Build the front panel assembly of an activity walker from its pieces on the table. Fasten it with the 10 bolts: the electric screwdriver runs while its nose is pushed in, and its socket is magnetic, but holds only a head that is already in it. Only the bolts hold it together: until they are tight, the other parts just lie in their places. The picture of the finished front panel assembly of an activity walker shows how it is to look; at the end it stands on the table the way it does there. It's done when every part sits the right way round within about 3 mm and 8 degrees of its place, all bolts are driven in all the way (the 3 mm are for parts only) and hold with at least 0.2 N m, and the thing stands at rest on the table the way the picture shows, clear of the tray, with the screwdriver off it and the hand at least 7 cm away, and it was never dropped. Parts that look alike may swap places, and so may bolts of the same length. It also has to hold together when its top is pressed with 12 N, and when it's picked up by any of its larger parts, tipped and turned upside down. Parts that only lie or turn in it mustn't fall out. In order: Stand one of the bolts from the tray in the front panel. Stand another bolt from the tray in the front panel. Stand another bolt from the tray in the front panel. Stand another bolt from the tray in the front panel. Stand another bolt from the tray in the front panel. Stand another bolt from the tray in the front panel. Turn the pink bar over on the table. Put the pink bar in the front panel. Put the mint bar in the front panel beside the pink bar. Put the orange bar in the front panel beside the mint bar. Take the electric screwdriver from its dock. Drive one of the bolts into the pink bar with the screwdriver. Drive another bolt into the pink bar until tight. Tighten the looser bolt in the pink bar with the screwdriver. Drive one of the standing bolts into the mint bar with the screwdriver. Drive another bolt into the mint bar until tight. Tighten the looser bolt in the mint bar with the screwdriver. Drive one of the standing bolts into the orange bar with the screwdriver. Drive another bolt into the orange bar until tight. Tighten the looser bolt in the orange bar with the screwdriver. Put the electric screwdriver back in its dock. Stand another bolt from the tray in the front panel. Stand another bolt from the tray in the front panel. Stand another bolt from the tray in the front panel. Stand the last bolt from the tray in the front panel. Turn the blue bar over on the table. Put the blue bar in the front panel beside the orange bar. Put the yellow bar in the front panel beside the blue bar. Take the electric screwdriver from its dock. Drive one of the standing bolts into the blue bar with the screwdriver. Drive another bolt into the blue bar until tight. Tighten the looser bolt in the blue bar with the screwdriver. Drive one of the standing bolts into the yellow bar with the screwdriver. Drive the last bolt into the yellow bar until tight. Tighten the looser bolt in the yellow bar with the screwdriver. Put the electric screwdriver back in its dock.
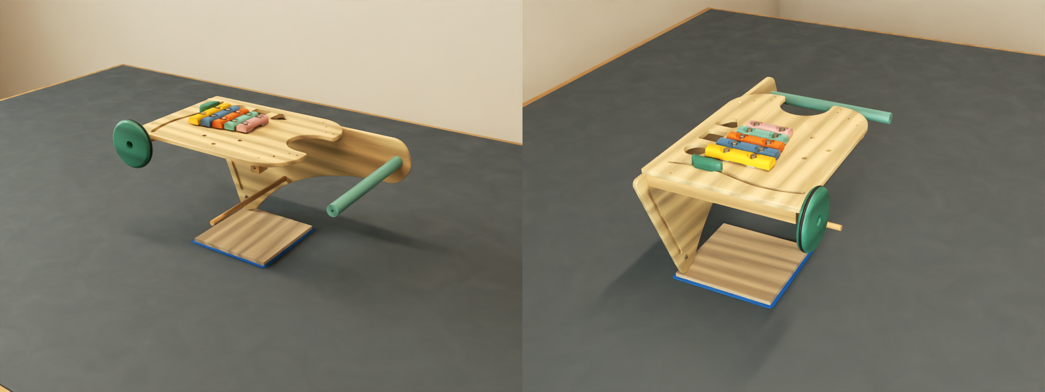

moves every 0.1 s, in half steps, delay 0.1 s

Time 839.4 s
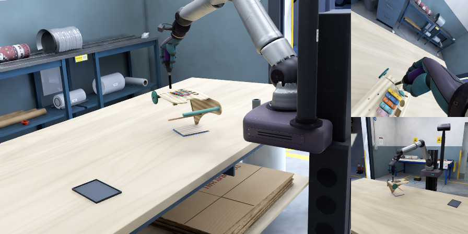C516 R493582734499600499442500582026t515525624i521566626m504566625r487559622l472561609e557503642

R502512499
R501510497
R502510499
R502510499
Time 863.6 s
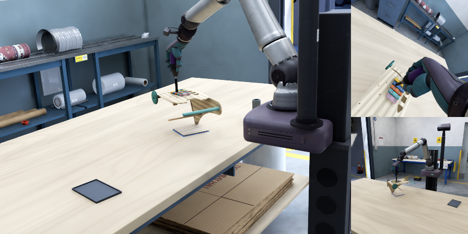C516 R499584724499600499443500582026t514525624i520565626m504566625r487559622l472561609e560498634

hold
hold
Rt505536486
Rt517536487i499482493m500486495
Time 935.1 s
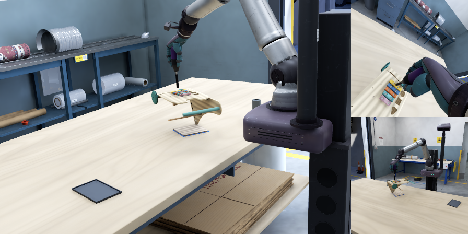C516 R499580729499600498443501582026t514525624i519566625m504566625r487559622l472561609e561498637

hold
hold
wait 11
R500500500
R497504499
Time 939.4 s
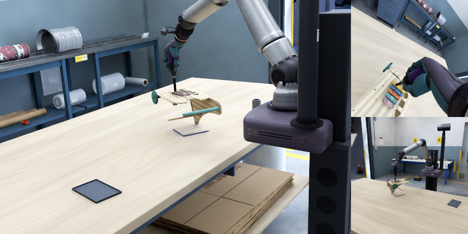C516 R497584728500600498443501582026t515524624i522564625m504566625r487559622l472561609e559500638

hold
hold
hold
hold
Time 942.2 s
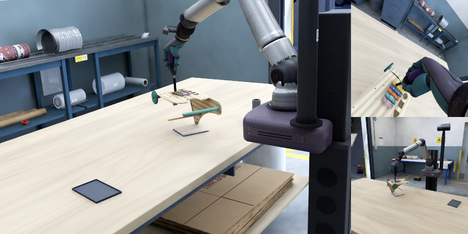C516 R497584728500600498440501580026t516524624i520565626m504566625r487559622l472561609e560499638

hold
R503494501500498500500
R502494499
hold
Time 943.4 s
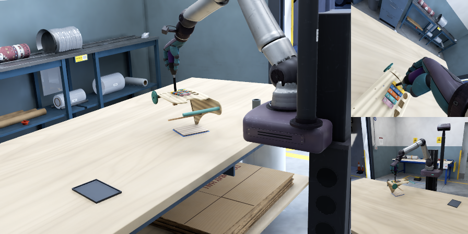C516 R498583728500600499439501579026t515525624i520564626m504566626r487559622l472561609e561499638

R499496498500522500500
R501496497500516500500
R503498498500500500500
R504498499500488500500
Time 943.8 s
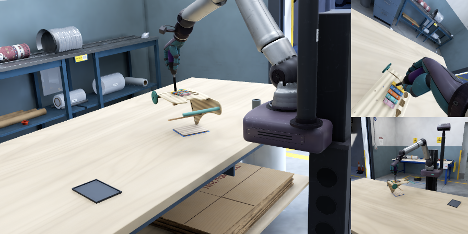C516 R497583728500600498448501585026t514525624i520564626m504566626r487559622l472561609e558499636

hold
R503496501500492500500
hold
hold
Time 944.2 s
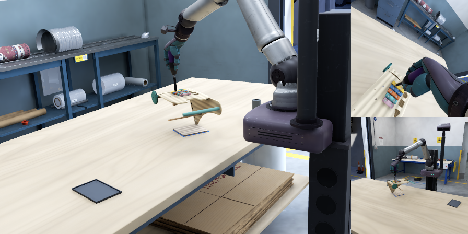C516 R497583728500600498443501582026t514525624i520564626m504566626r487559622l472561609e560499637

R501496497
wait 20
Rt504537485
hold
hold
hold
hold
hold
hold
hold
hold
hold
hold
hold
R513492501
R536484507
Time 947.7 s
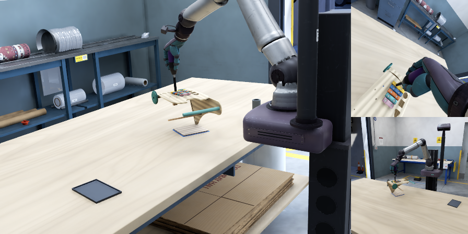C516 R497583728500600498442501582026t515525624i520564626m504566626r487559622l472561609e560499637

R568480515500502500500
R598482524500504500500
R616490531500504500500t505537485
R626496534500504500500
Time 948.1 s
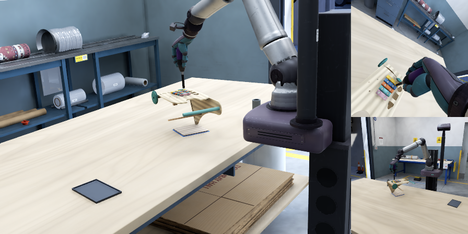C516 R511580732500600498444501583026t515525624i520564626m504566626r487559622l472561609e567497637

R630500534500504500500
R631502531
R631504528498504501500
R631510528498504501500
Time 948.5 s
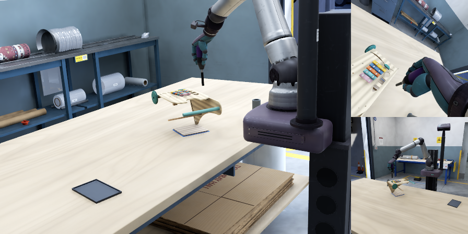C516 R531581737500600498445501584026t515525624i520564626m504566626r487559622l472561609e575495639

R632516530
R631524531500504500500
R631532531500504500500e546512527
R625536530500504500500
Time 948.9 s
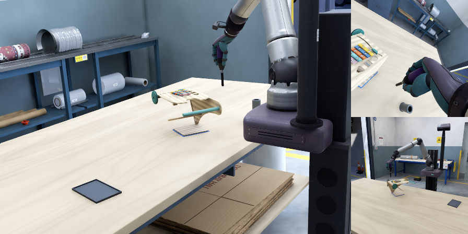C516 R553584743499600498447501585026t515525624i520564626m504566626r487559622l472561609e585495642

R622538529500504500500
R620538529500504500500t504536485
R614538528500504500500
R603536525
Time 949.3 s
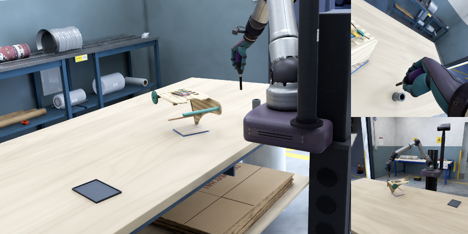C516 R574592748499600498449502586026t515525624i520564626m504566626r487559622l472561609e593499648

R584534519
R562530510503502501500
R540524502
R522514500
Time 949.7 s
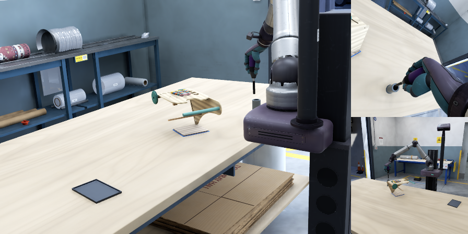C516 R589599752498600498450501587026t515525624i520564626m504566626r487559622l472561609e602503653

R510506501
R504502499
hold
hold
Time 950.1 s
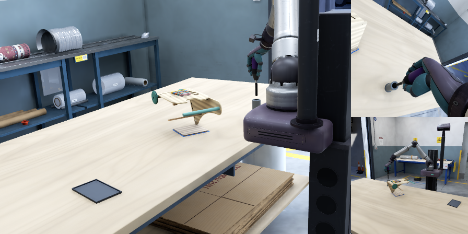C516 R590600752498600498450501587026t515525624i520564626m504566626r487559622l472561609e603504654

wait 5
Rm501488495
hold
Rt503536485
hold
R499502496
R498522497498500501500
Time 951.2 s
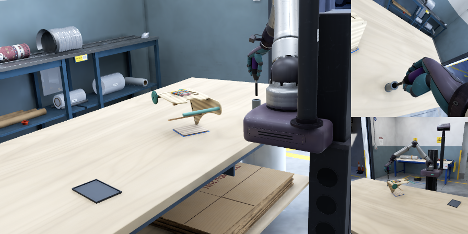C516 R590600752498600498450501587026t515525624i520564626m504566625r487559622l472561609e603504654

R496544498
R498564497
R501570497
R502568496
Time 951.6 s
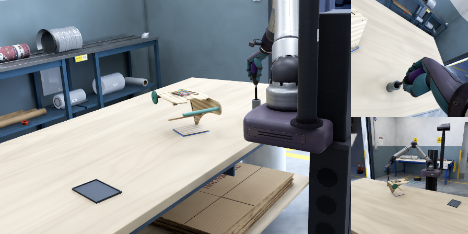C516 R590607752498600498450501587026t515525624i520564626m504566625r487559622l472561609e604507657

R502558496503500501500
R504544495
R502530496
R502516496
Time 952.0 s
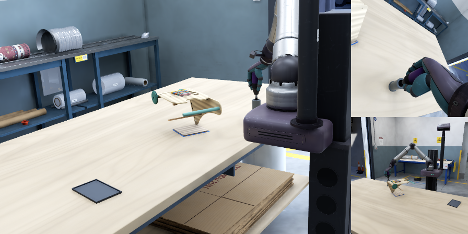C516 R590618752498600498450501587026t515525624i520564626m504566626r487559622l472561609e608512661

R501508497
R498502497
R498500497
hold
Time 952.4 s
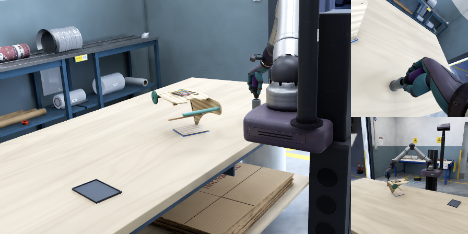C516 R590621752498600498450500587026t515525624i520564626m504566626r487559622l472561609e609513662

R501496497
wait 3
R501498497
R501504497
R501508497
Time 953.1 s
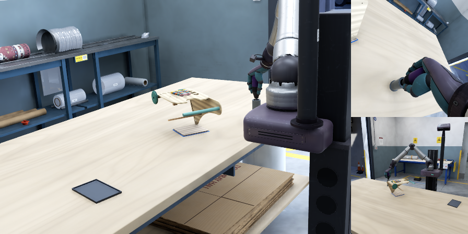C516 R590621752498600498450500587026t515525624i520564626m504566626r487559622l472561609e609513662

R501510497
R501510497
R501508497
R501506497
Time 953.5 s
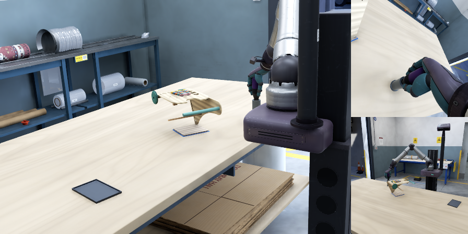C516 R590624752498600498450500587026t515525624i520564626m504566626r487559622l472561609e610514663

R499504498t504536485
R499502498
R501502497
R501502497
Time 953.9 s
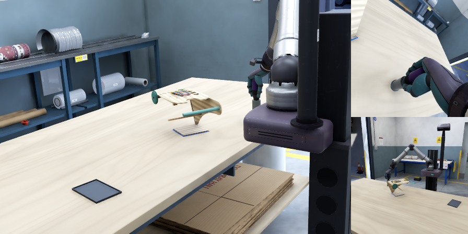C516 R590625752498600498450500587026t515525624i520564626m504566626r487559622l472561609e610515664

R501502497
R501502497
R501502497
R501504497
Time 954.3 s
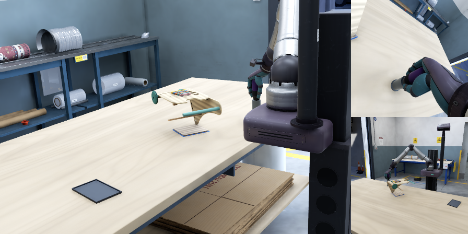C516 R590626752498600498450500587026t515525624i520564626m504567626r487559622l472561609e610516664

Rt504536486
hold
R501496497
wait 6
R501498497t503528491i500485495m500491497
Rt501510498i500495499m500497499
Rt500499500i500501500m500501500r500501500l500501500
Rt500497500i499503500m500503500r500504500l500504500
Rt500496500i499505500m500505500r500506500l500506500
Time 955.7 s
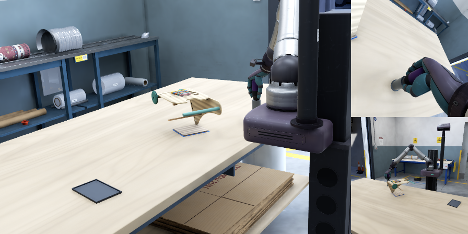C516 R590626752498600498450500587028t515523625i521565626m504567626r487559622l472561609e610516664

Rt500486499i500517499m500513499r500519500l500518501
R501500497t500481499i500522499m500518500r500525500l500522500
Rt500486500i501516500l499520499
Rt500494500r500511499l501510499
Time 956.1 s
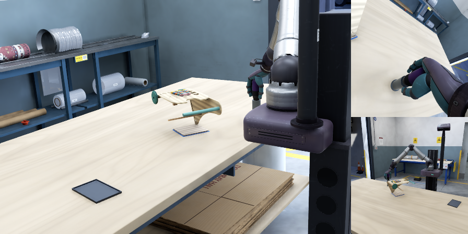C516 R590626752498600498450500587054t515511624i520581625m504580625r487577622l472579610e610516664

Rt500501500
R501496497i500499500l501501500
R501484497t500501500
R499468496
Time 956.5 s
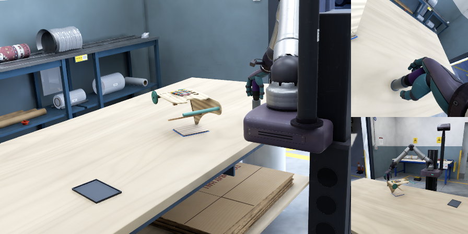C516 R590626752498600498450500587066t515506624i521588626m504587626r487588621l472589609e610515664

R499440496
R501416494
R501394494
R501388497
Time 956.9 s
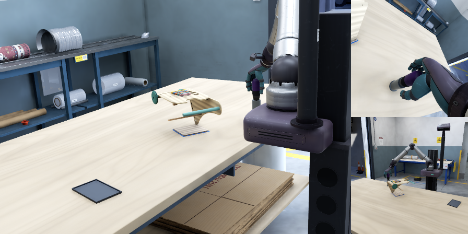C516 R590615751498600499450500587066t515506624i521587626m504588626r487588621l472589609e607509658

R502398499
R500416500
R502446499
hold
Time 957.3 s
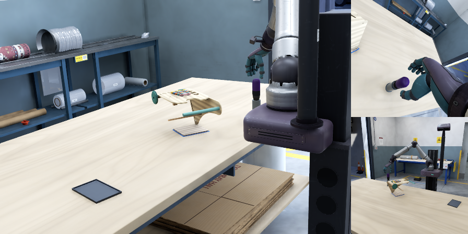C516 R590600752498600499450500587066t515506624i521587626m504588626r487588621l472589609e604504654

hold
hold
hold
hold
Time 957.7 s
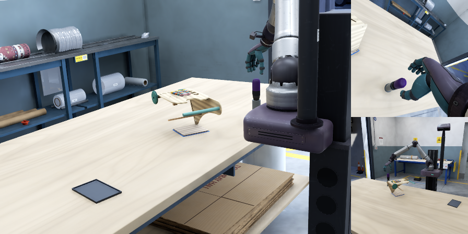C516 R590597752498600498450500587066t515506624i521587626m504588626r487588621l472589609e603503653

hold
hold
hold
hold
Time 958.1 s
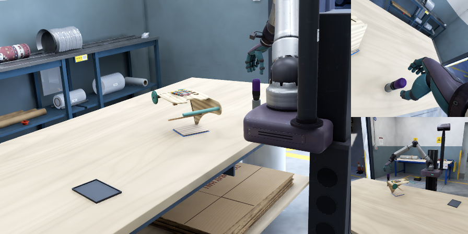C516 R590597752498600498450500587066t515506624i521587626m504588626r487588621l472589609e603503653

hold
hold
hold
hold
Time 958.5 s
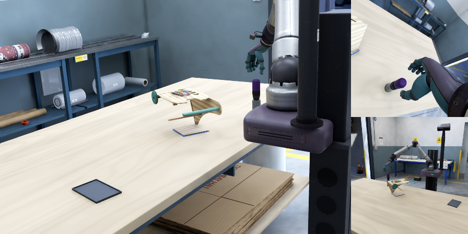C516 R590597752498600498450500587066t515506624i521587626m504588626r487588621l472589609e603503653

done
